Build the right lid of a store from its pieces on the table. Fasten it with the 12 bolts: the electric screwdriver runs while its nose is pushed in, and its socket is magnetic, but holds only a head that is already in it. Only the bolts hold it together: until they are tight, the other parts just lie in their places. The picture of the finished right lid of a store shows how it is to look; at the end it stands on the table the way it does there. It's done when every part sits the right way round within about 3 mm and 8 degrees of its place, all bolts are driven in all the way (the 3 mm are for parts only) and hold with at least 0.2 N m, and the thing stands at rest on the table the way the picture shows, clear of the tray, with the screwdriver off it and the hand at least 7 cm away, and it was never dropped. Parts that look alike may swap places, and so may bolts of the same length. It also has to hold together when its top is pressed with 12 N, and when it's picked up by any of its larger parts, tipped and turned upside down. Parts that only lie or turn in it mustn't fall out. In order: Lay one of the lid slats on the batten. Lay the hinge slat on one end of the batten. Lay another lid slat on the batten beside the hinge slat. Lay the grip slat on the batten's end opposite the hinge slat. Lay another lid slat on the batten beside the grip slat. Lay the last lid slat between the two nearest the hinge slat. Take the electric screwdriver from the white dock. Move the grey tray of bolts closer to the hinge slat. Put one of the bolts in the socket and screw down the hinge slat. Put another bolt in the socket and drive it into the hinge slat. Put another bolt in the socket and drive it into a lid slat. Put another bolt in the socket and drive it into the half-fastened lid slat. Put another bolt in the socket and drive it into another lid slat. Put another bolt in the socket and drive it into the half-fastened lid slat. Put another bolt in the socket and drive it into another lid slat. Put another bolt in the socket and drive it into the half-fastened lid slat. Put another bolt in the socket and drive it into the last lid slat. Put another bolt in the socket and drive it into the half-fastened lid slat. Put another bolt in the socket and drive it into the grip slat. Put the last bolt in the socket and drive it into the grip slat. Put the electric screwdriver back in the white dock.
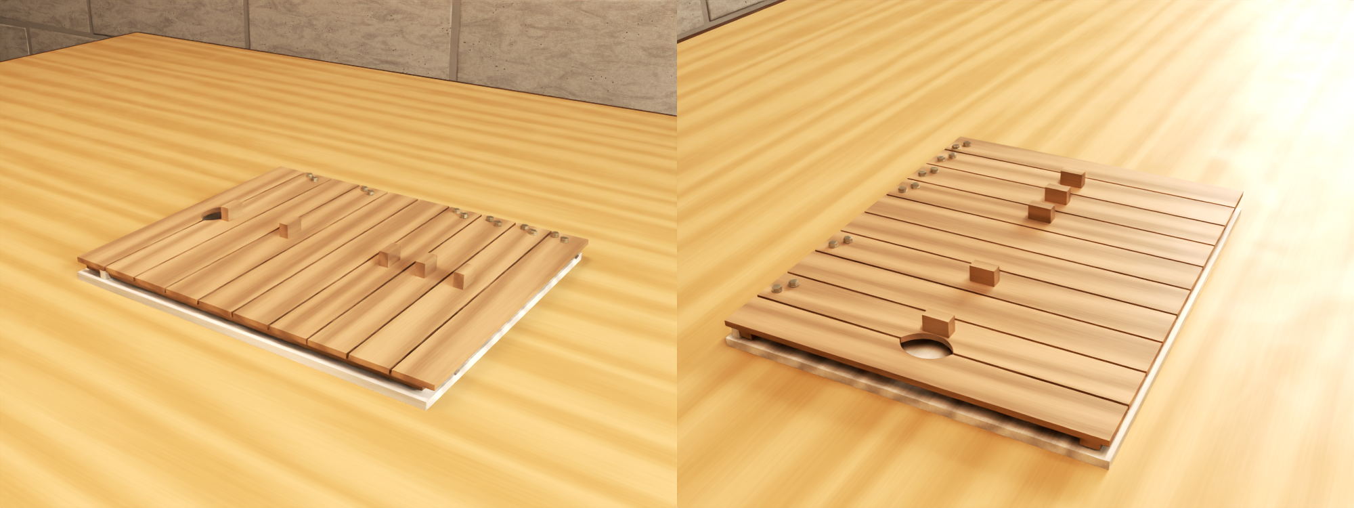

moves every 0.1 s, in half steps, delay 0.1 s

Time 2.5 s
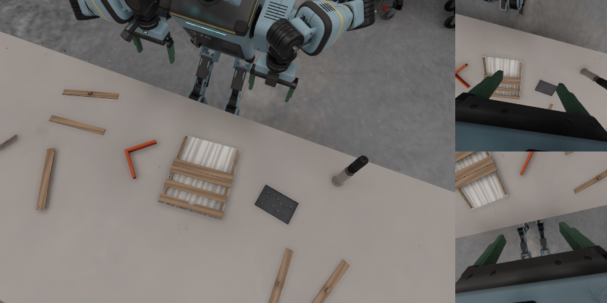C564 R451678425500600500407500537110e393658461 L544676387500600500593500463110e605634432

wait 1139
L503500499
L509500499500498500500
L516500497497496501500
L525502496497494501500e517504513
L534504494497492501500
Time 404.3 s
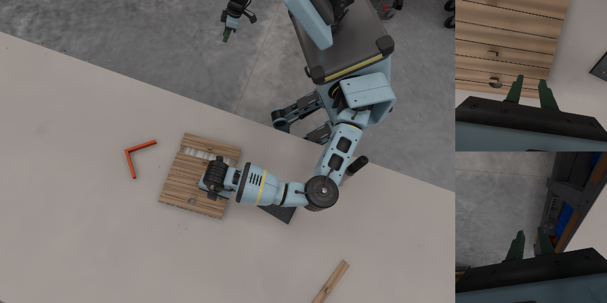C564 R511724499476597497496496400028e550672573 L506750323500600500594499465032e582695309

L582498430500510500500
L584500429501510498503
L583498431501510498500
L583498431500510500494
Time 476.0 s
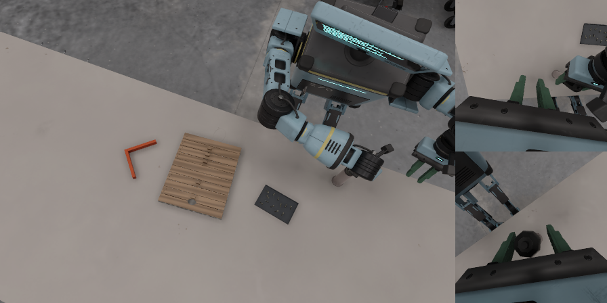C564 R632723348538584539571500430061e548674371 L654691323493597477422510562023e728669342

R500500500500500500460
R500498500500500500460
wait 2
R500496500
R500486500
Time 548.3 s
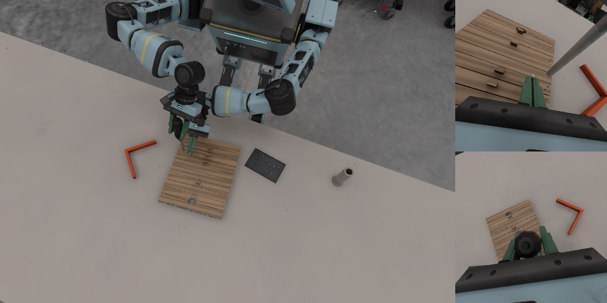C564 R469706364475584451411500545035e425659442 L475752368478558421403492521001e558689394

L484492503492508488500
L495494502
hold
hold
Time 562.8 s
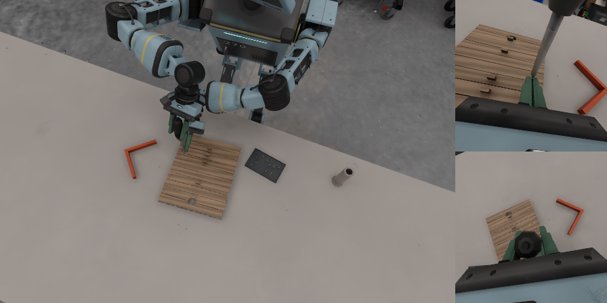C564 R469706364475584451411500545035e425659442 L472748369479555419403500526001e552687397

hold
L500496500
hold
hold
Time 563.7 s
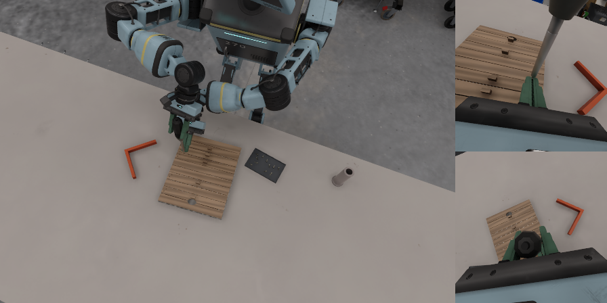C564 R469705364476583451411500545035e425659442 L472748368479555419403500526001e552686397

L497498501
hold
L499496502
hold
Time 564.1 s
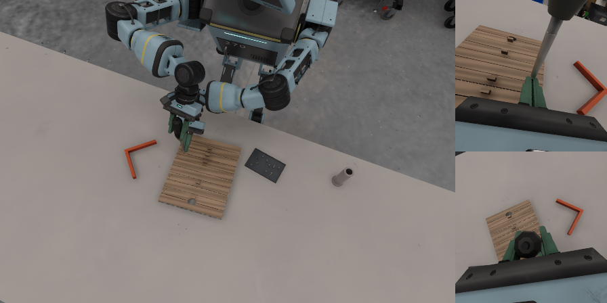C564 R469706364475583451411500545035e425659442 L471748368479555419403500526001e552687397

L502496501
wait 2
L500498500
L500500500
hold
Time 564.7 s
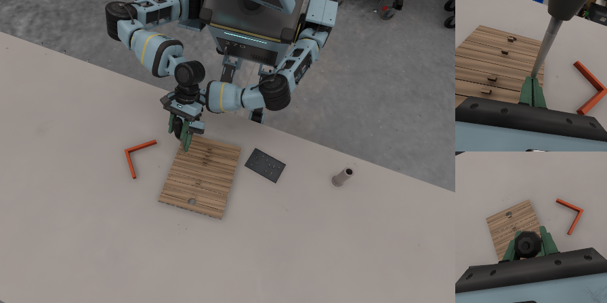C564 R469705364476584451411500545035e425659442 L472748368479555420403500526001e552686397

hold
hold
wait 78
L501498503499506502500e506490496
L501498503499514502500
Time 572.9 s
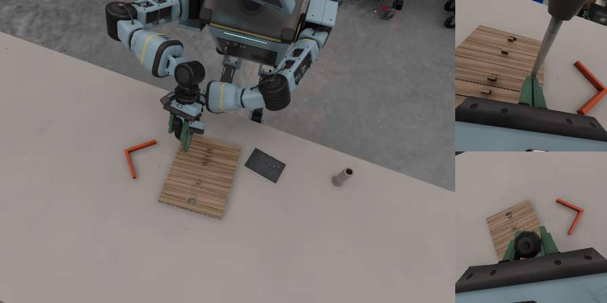C564 R469706364476584451411500545035e425659442 L472748368478555419403500526001e552687397

L502498501500520500500
L500498500500520500500
L500498500498518499500
L500498500498518499500
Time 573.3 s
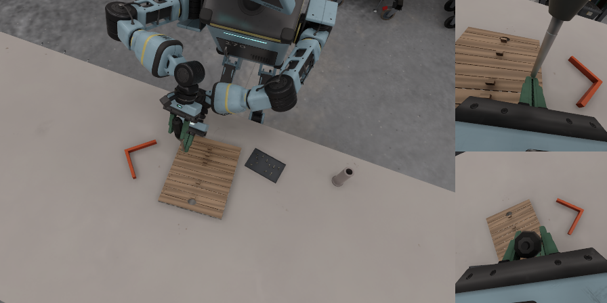C564 R469706364476584451411500545035e425659442 L472748368467555423408500539001e557684394

L500498500500520500500
L502498501500520500500
L502498501500520500500
L500498500500518500500
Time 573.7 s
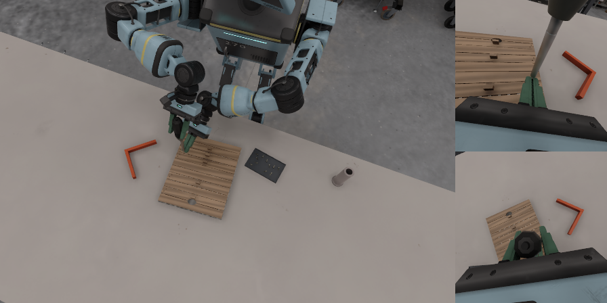C564 R469706364476584451411500545035e425659442 L472748368457555429415500552001e562682392

L500498500500518500500
L502498501499520502500
L502498501499520502500
L500500500500518500500
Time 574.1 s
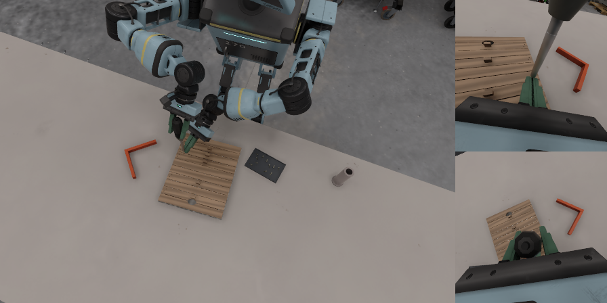C564 R469706364476584451410500545035e425659442 L472748368446555436423500564001e567681389

L501498498500518500500
L502498501500518500500
L502498501500512500500
hold
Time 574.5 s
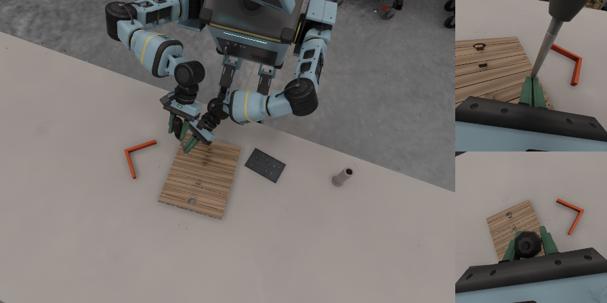C564 R469706364476583451410500545035e425659442 L472748368439555444432500574001e572680388

L500498500
hold
hold
L500500500
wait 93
L500498500499502502500
L500498500499508502500
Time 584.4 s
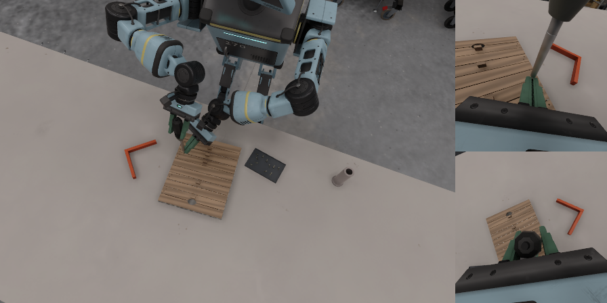C564 R469706364476583451411500545035e425659442 L472748368438555444433500574001e573680388

L502498501500514500500
L503498499498518499500
L502500501498518499500
L500500500500518500500
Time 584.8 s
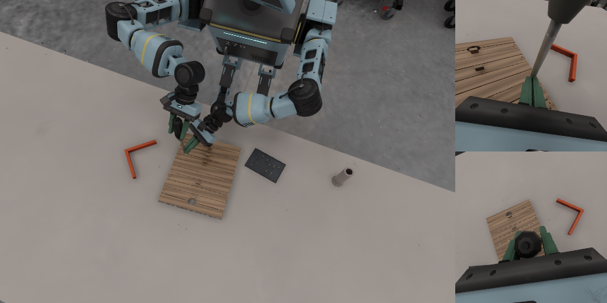C564 R469706364476583451410500545035e425659442 L472747368433555450440500580001e576679387

L500500500500518500500
L502500501500520500500
L502500501500520500500
L501500498500518500500
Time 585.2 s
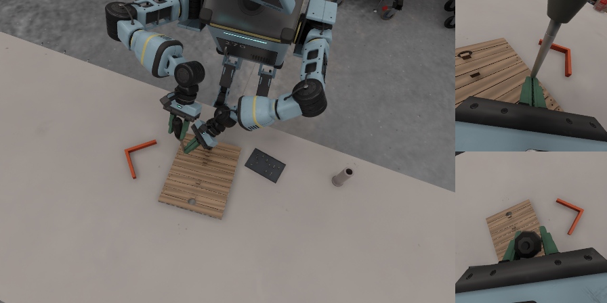C564 R469706364476584451411500545035e425659442 L472748368427555459452500588001e579679386

L500500500500518500500
L500500500500518500500
L503500499500518500500
L503498499
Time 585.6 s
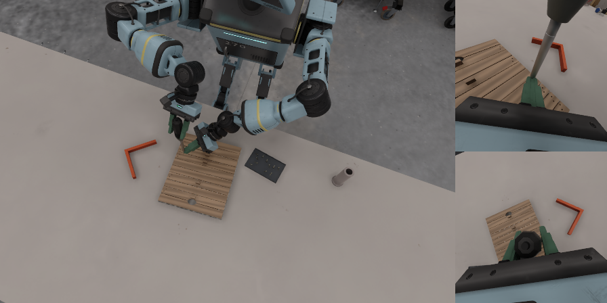C564 R469706364475583451411500545035e425659442 L472748368422555470464500593000e581678386

L501498498500504500500
L500498500
hold
L500500500
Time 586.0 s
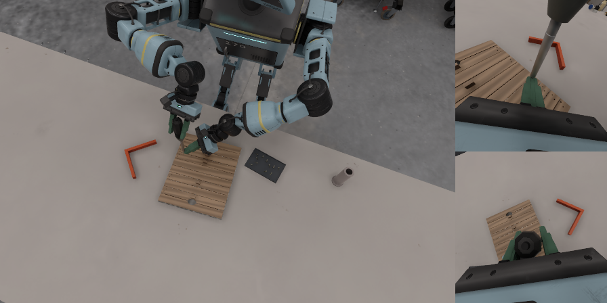C564 R469706364476583451411500545035e425659442 L472747368420555474469500595000e582677386

hold
hold
hold
hold
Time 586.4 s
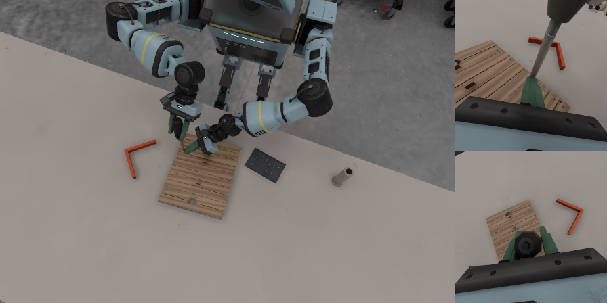C564 R469706364476583451411500545035e425659442 L472748368420555474469500595000e582678386

hold
hold
hold
hold
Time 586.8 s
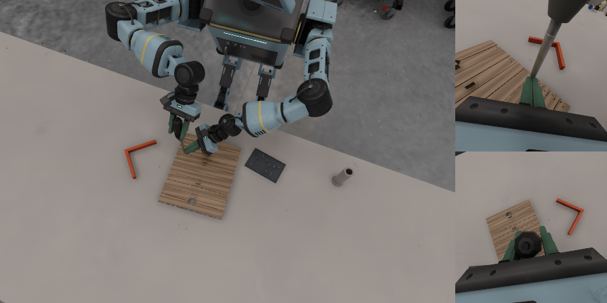C564 R469706364476584451411500545035e425659442 L472748368420555474469500595000e582678386

hold
hold
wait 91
L500502500
hold
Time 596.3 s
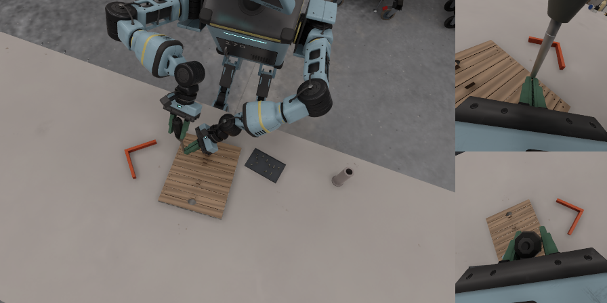C564 R469706364476584451411500545035e425659442 L472747368420554474469500595001e582678386

hold
hold
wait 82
L500502500501500498515
L500502500501500498511
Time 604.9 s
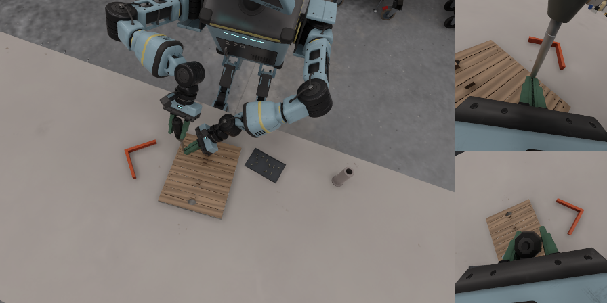C564 R469706364476584451411500545035e425659442 L472748368420554474469500595004e582678385

hold
hold
L506500502
L516502504
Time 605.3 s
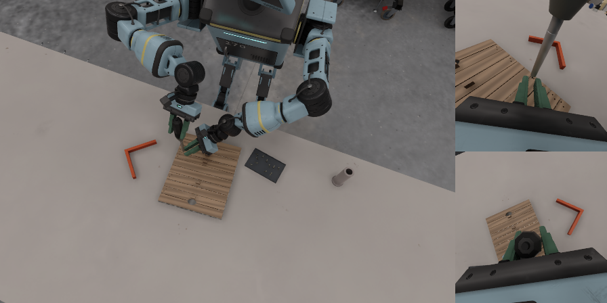C564 R469706364475584451411500545035e425659442 L472748368421555474469500595012e582677386

L530504507500496500500
L546504509501492498500
L565504503505480493500
L581504494507460488500
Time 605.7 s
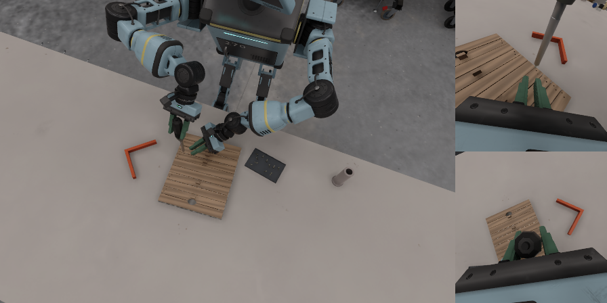C564 R469706364476584451411500545035e425659442 L480749369423556471465500594012e587678385

R500500506 L592506487509448482503
R500502517 L597508485513444477500
R501508537 L601506486517444470495
R501514560 L602508489523446466500e507456509
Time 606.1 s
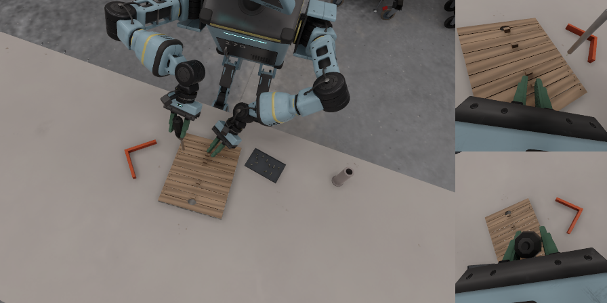C564 R469706366475583451411500545035e424659442 L500750367446569451433500574015e593670385

R501518577 L602508491528452464500e519470507
R503520584 L604510496535458464500e531486503
R503522573 L601506499543464465500
R503522550 L600508501549470465500
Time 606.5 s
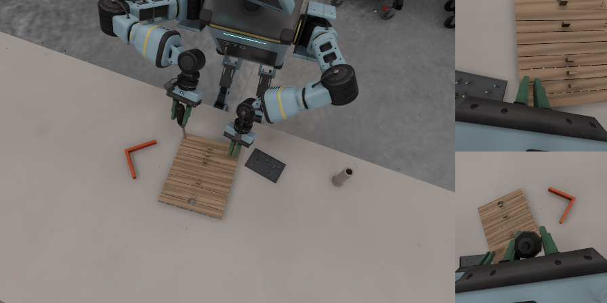C564 R470711382476583450410500544035e418660448 L522752366482589457413506549010e597663387

R500524528 L595506503554478469500
R502522511 L592504504557484472503
R501516503e501502498 L589500508562488478500
R500508500 L586498511564492483496
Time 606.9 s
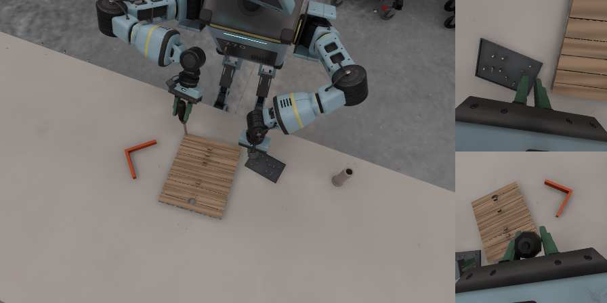C564 R470716388475583451411500545035e415662450 L543753367507600495408508538013e605663387

L574504508557496489500
L555516506543498493500
L535522504527498495500
L514524503
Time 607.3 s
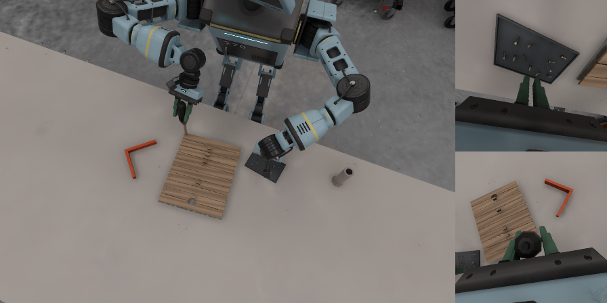C564 R470717388475583451411500545035e415662450 L557755369513594533407500537009e611672386

L504518501503500499500
L500508500
hold
hold
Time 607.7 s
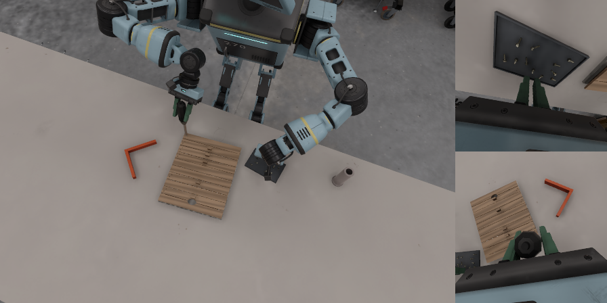C564 R470717388476583451411500545035e415662450 L558758369513592536407499537009e611675386

hold
hold
hold
hold
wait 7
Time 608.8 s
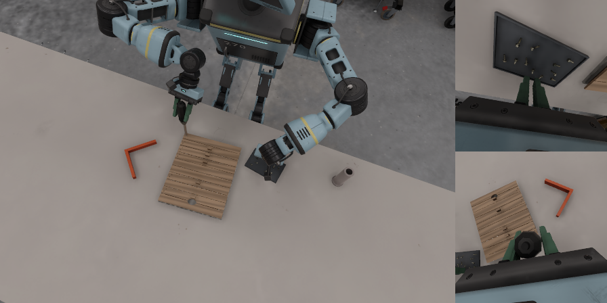C564 R470717388476583451411500545035e415662450 L558757369513593535407500537009e611675386

hold
hold
hold
hold
hold
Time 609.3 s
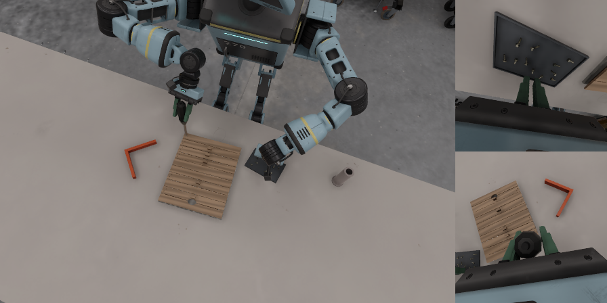C564 R470717388476583451411500545035e415662450 L558757369513593535407500537009e611675386

hold
hold
hold
hold
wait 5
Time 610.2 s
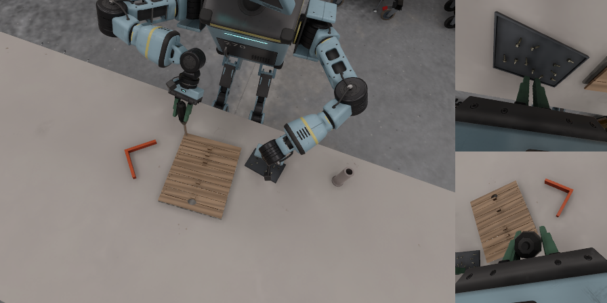C564 R470717388475583451411500545035e415662450 L558758369513593536407500537009e611675386

hold
hold
hold
hold
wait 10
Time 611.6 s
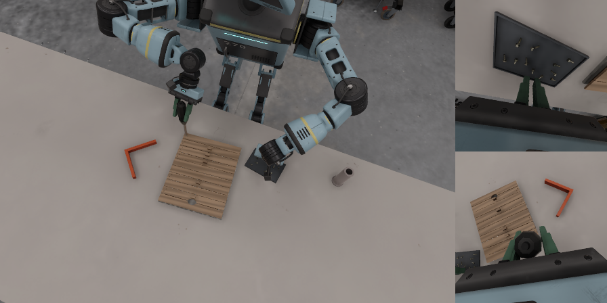C564 R470717388476583451411500545035e415662450 L558758369513593536407500537009e611675386

hold
hold
hold
hold
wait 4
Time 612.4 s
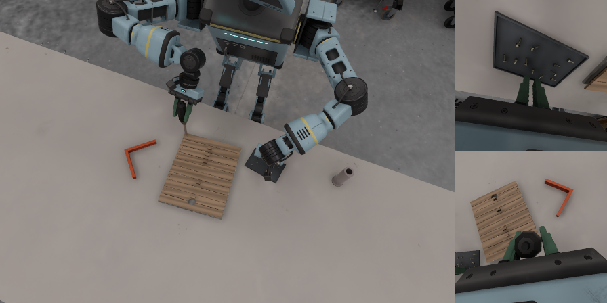C564 R470717388476583451411500545035e415662450 L558758369513593535407500537009e611675386

hold
hold
hold
hold
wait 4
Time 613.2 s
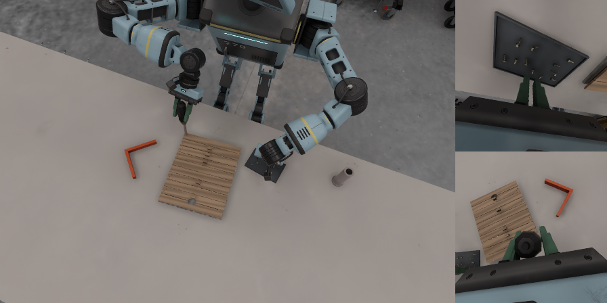C564 R470717388476583451411500545035e415662450 L558758369513593536407500537009e611675386

hold
hold
hold
hold
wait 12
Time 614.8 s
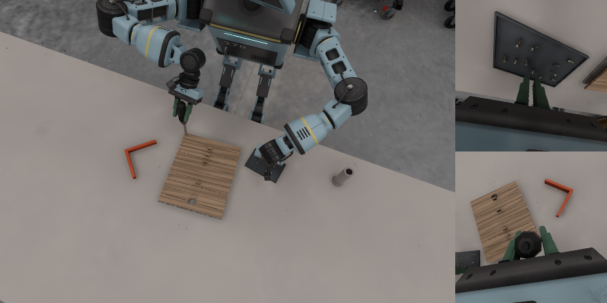C564 R470717388476583451411500545035e415662450 L558758369513593535407500537009e611675386

hold
hold
hold
hold
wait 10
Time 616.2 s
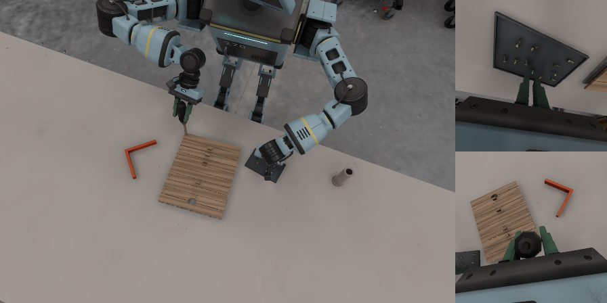C564 R470717388476583451411500545035e415662450 L558758369513593535407500537009e611675386

hold
hold
hold
hold
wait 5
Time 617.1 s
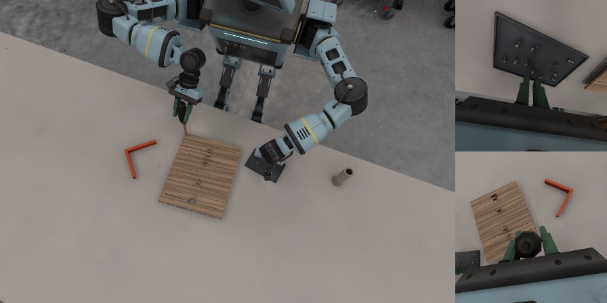C564 R470717388476583451411500545035e415662450 L558758369513593535407500537009e611675386

hold
hold
hold
hold
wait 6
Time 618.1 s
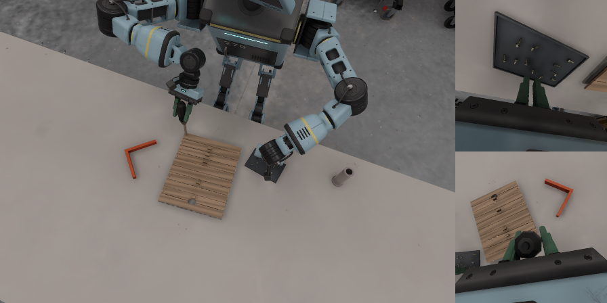C564 R470717388476583451411500545035e415662450 L558758369513593535407500537009e611675386

hold
hold
hold
hold
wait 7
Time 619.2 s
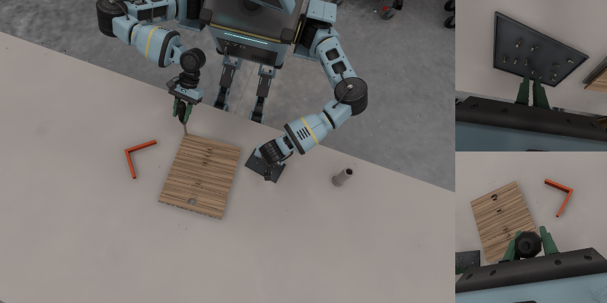C564 R470717388476583451411500545035e415662450 L558758369513593535407500537009e611675386

hold
hold
hold
hold
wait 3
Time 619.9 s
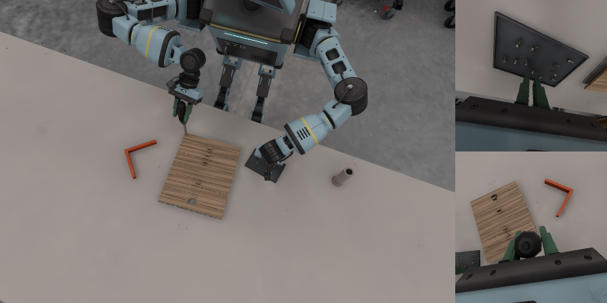C564 R470717388476583451411500545035e415662450 L558758369513593535407500537009e611675386

hold
R501500503 L500502500500498500500
R503502503 L500504500500496500500
R503502503 L500508500498492499500
L498514499498490499500
R500500500 L500518500500490500500
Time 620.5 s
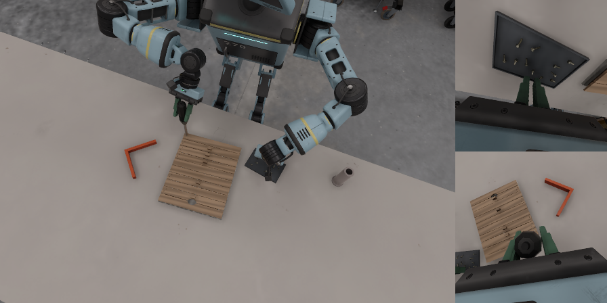C564 R470717388476583451410500545035e415662450 L558758369512593535406500534009e611676386

R500500500 L500516500
R500500500 L500510500e494498500
L500504500
R502500501
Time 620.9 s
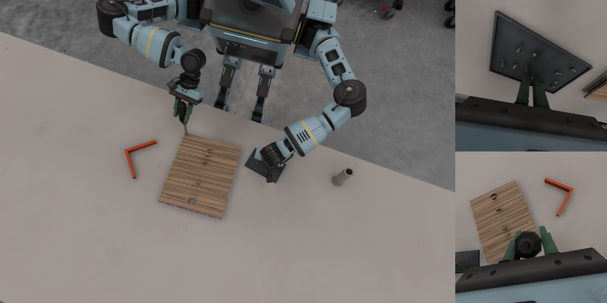C564 R470718388475584451411500545035e415662450 L558761369511593536404500529009e611677386

hold
hold
R500496500
R500498500
hold
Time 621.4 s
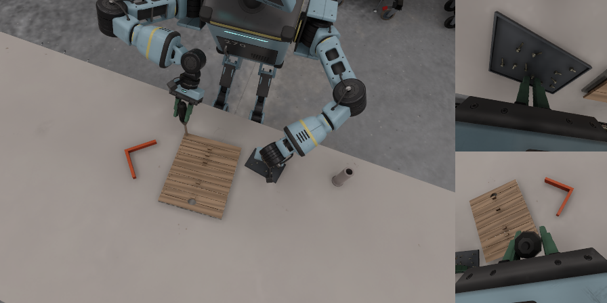C564 R470718388475583451411500545035e416662450 L557761369511593536404500529009e611677386

R500500500
hold
L502502501500500500491
hold
hold
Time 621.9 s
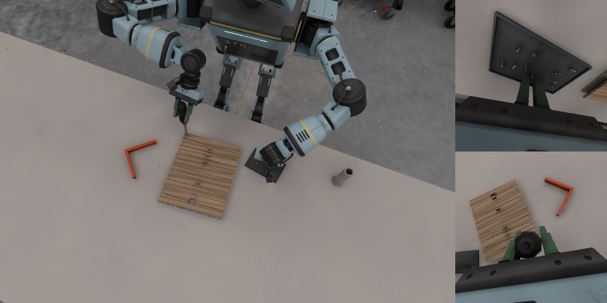C564 R470718388476583451411500545035e415662450 L557761369511593536404500529008e611677386

hold
L499498502
L499488502
L500478500
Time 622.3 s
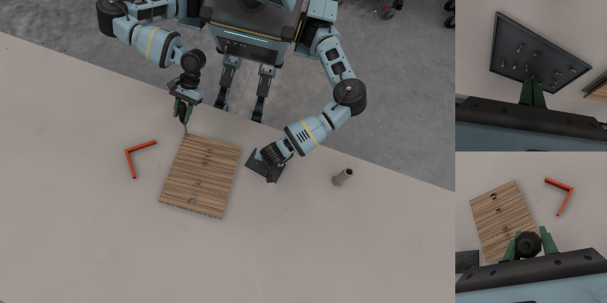C564 R470718388476583451411500545035e415662450 L558761369511593536404500529001e611677386

L502474501
L500478500
L500488500
L500496500
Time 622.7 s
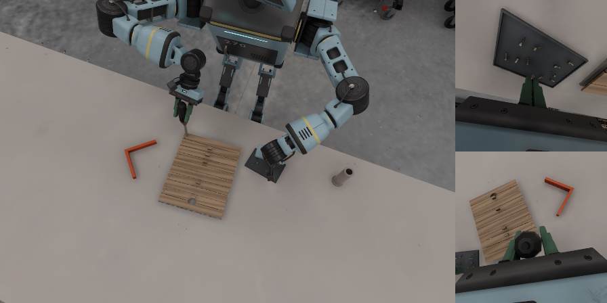C564 R470718388476583451411500545035e415662450 L558757369511593536404500529001e612674386

hold
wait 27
R500500500
R500502500
R500502500
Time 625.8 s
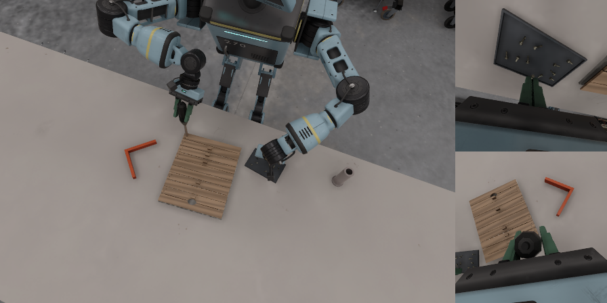C564 R470718388476583451411500545035e415662450 L558756369511593536404500529001e612674386

hold
R500500500
hold
R502500501
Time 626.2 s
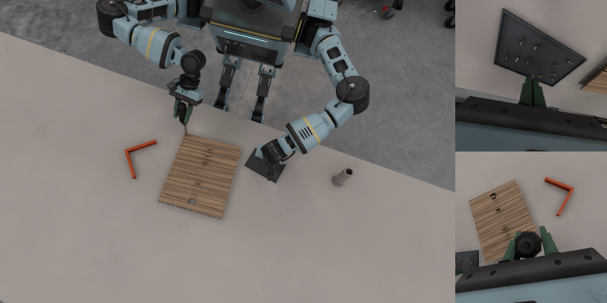C564 R470719388476583451411500545035e415662450 L558756369511593536404500529001e612674386

R502500501
R501500503
hold
R500500500
